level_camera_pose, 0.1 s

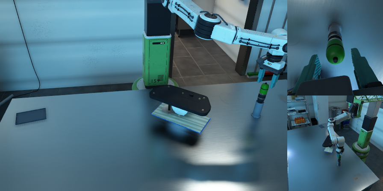R 599 639 1091, -1 100 0, 60 1 -80, 56. Base. Camera 844, 0 55 84, 100 0 0
R650660523499600500560501420056 B500500500

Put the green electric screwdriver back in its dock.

R650648523499600501560501420056
